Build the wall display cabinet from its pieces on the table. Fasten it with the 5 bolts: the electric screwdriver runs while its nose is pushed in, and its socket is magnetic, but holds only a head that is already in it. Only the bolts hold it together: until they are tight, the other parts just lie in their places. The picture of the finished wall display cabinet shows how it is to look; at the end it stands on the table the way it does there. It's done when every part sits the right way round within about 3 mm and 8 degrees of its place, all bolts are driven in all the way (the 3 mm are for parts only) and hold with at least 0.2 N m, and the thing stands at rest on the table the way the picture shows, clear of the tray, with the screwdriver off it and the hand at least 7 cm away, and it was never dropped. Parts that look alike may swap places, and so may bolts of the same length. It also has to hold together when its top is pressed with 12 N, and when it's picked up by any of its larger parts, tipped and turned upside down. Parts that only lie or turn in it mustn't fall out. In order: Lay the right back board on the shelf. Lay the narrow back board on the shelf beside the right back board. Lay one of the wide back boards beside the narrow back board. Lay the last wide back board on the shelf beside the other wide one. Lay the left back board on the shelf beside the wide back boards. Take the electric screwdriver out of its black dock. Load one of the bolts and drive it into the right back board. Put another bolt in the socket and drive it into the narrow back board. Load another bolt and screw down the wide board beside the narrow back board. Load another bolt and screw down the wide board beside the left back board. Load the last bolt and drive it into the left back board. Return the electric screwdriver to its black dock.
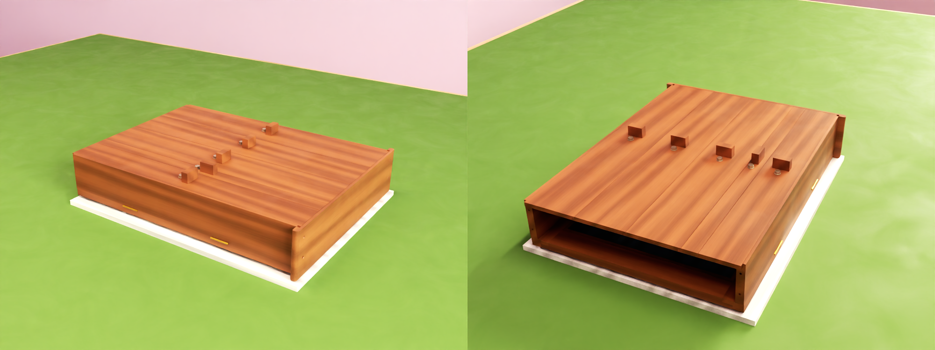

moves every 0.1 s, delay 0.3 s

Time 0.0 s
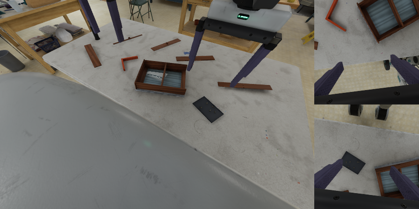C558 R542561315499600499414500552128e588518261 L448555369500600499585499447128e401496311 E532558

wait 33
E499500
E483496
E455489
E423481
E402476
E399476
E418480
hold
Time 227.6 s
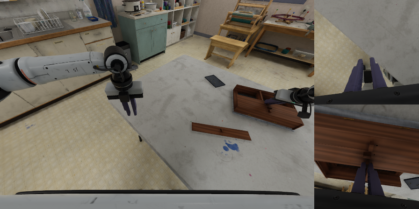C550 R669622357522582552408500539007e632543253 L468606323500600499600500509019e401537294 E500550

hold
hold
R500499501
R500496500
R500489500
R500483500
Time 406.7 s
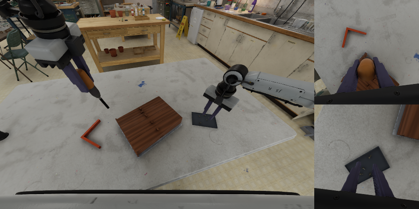C550 R570625333499600501428499570031e619546276 L436564324489599513503487599037e383514275 E500550

R509514510501471499500
R507512509501474499500
R506511506501477499500
R505507505501484499500
R504504503501490499500
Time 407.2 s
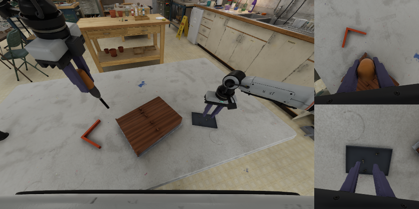C550 R576633340499600503401499517034e618548277 L436564324489599513503487599037e383514275 E500550

R502502501501495500500
hold
hold
hold
hold
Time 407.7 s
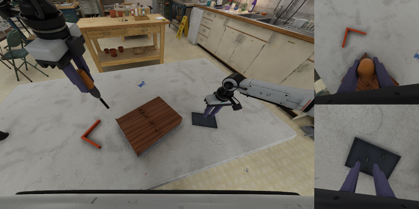C550 R578637342500600504401500490034e617550277 L436564324489599513503487599037e383514275 E500550

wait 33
R500500500500500500483
R500502500
R500504500500501500476
R500508500500502500500
R500512500500503500500
R500512500500503500500
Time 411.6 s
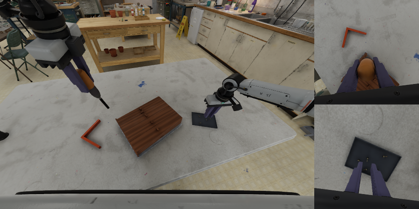C550 R578637342500600504400500490012e617550277 L436564324489599513503487599037e383514275 E500550

R500510501500502500500
R500508500
R500507499
R500505500
R500503500
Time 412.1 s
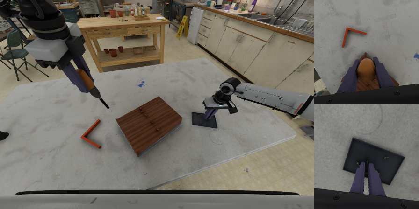C550 R578643342500600504400500495010e616552278 L436564324489599513503487599037e383514275 E500550

hold
R500501500500500500490
hold
hold
hold
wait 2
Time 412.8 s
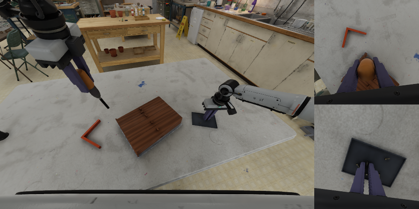C550 R578645342500600504400500495010e615553278 L436564324489599513503487599037e383514275 E500550

hold
hold
hold
hold
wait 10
R500500500 L501499500
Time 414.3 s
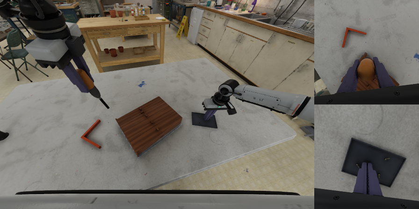C550 R578645342500600504400500495002e615553278 L436564324489599513503487599037e383514275 E500550

R500498500 L503500499500501500500
R500494499500501500500 L508500498500503500500
R498490499500503502500 L513500497499506500500
R495488497500505504500 L519501496499508501500
R489487493498509508500 L524502496499510501500
R483487490497514512500 L529502495499512501500
R478488487495520516500 L533502494499514501500
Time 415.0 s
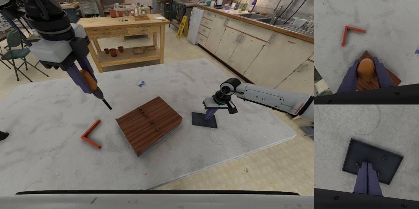C550 R577642342498600504400498498002e616552277 L440565323490599513509488599037e385514276 E500550

R475490484494523518500 L537502493499515501500
R473492483492523519500 L540502493499516501500
R473494483490523519500 L540502493499517501500e527494515
R472493483488524520500e508503487 L538502493499516501500
R471491483486524520500 L536502493499515501500
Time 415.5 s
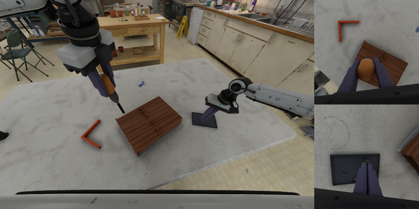C550 R566636335473596501409474531002e621552272 L457566320491599513534490594037e394512284 E500550

R471490484484523520500 L535502493499515501500
R472491483482521520500 L535503494499516501500
R472490483480520520500 L536503494499516501500
R472490482480519519500 L537503493499516501500
R474490483479517518500 L539503492499516501500
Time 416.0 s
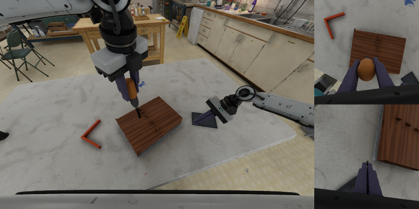C550 R551631325440580497445461574002e625554265 L477568316492599514560494579037e409509292 E500550

R475489484478515518500 L540504492499516501500
R475489484477514518500 L539504493500516501500
R475488484475512518500 L535503493500515501500
R475487483475510518500 L531502493499514501500
R478488484476509517500 L527501494499512500500
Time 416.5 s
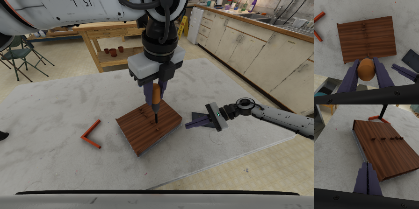C550 R536626316415553494485485598002e626559259 L498570313494599514582497558037e427510298 E500550

R482491487480506514500e497510499 L523500495500509500500
R486493491485504510500 L517500497500507500500e516497498
R491495494490502506500 L511500498500505500500
R494497496494501504500 L506500499500503500500
hold
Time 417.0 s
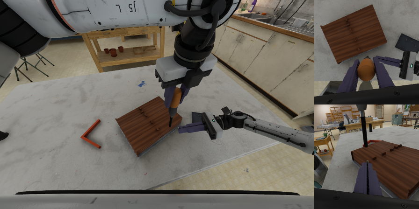C550 R524620308403523493499526597002e625566257 L513571310495599514593499538037e442510299 E500550

hold
hold
hold
hold
hold
hold
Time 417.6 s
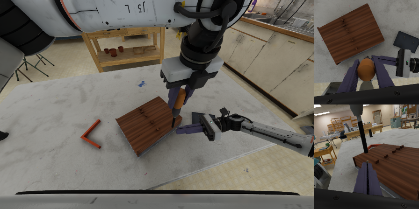C550 R522619306402517493500533594002e624568258 L515572310495599514594499534037e445510299 E500550

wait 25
L502499500
L506500499
L509501498
L510503499
L509504500
L506505500
L503504500
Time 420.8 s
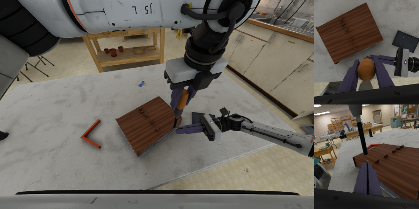C550 R522619306402517493500533594002e624568258 L518572309495599514594500534037e447510298 E500550

L501503500
R501499500 L500503499
L500502499
L500501500
L500501500
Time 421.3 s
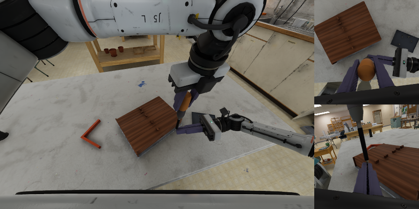C550 R522619306402517493500533594002e624568258 L521575309495599514594499534037e450511299 E500550

hold
R499499500 L499501500
L499501501
L499500502
hold
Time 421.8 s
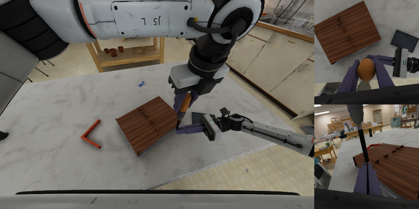C550 R523619306402518493500533594002e624568257 L521576309496599515594499534037e450512299 E500550

L500500502
R500499500502500501500
R500499500507500501500
R500500501512500500500
R499499502516500500500
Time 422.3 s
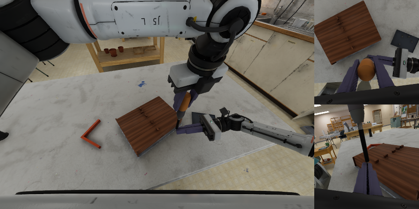C550 R522619307402518494500533594002e624568258 L521576310496599513594499534037e450512299 E500550

R499499502517499501500 L500500500
R500499502516499501500
R500500502513500501500 L500500500501495500500
L499500499501477500500
R501499500502500500500 L498499498501459500500
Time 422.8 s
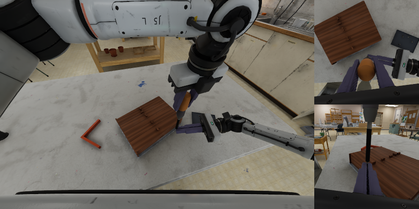C550 R522619308402519498499508600002e624568255 L521576310495599514594500534037e450512299 E500550

R501499500 L498499498501449500500
L498499498500445500500
L499499497501443500500
L500499497501443500500
L500499496501446500500
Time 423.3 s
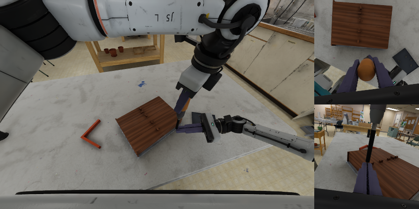C550 R522619308402518500500499600002e625569254 L520576309487599508555500584037e454511298 E500550

L500499498501461500500
L500499500501498500500
L500499503501532500500
L500499503501550500500
L500499504500556500500
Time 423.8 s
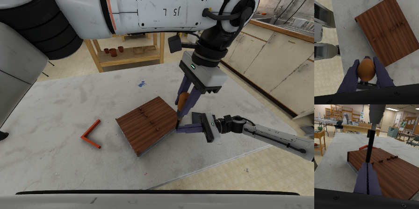C550 R522619308402518500500499600001e625569254 L521576308485599495473500596037e457510297 E500550

L501499504500558500500e490499502
L502499503500557500500
L503499502501554500500
L502499502501545500500
L501499501500525500500
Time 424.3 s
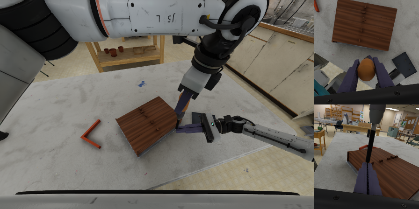C550 R522619308402518500500499600001e625569254 L520576309489599510564500577037e455511298 E500550

hold
hold
L500499500501500500500
L500499500
hold
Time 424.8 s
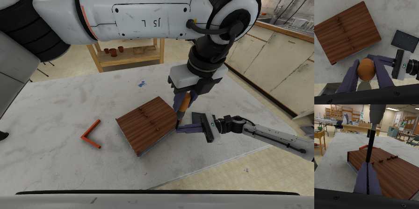C550 R522619308402518500500499600002e625569254 L520576310495599514594499534037e450513299 E500550

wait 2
R500500500500500500509
hold
R500499499
R499499499500500502500
R499498500500500505500
R499498500500500507500
R498498500500500509509
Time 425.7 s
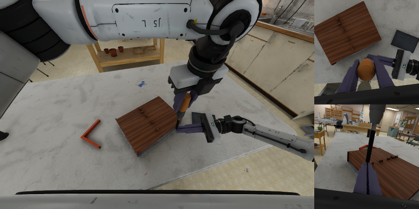C550 R522619308402518500500499600002e625569254 L521576310495599514594499534037e450512299 E500550

R498497500500500509500
R499497500500500508500
R499497500500500507500
R499497500500500505500
R499499500
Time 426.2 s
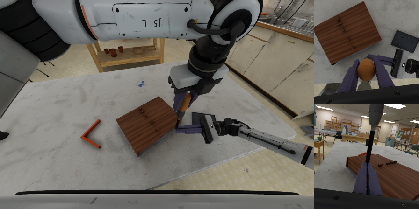C550 R522618308400504500500499600003e622574254 L520576310495599515594500534037e450512299 E500550

R499501500
hold
hold
hold
hold
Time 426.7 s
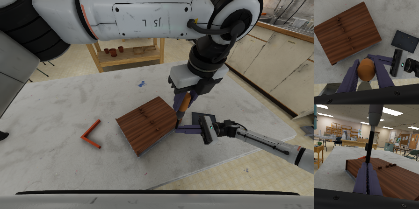C550 R521618308400499500500500600003e620577254 L520576310495599515594500534037e450512299 E500550

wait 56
R500500500500500500514
R500500500500500500510
hold
hold
hold
hold
hold
R502500499
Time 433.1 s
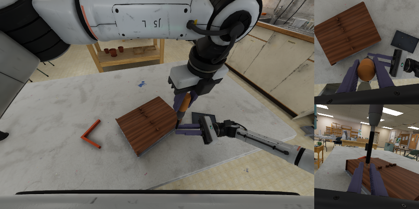C550 R521618308400499500500500600017e620577254 L521576310496599515594499534037e450512299 E500550

R505500499501500499504
R509497501503500498500 L500498500
R513493503507500495507 L500497500
R516486506512500491500 L498496501
R517481508516499488503 L496495504
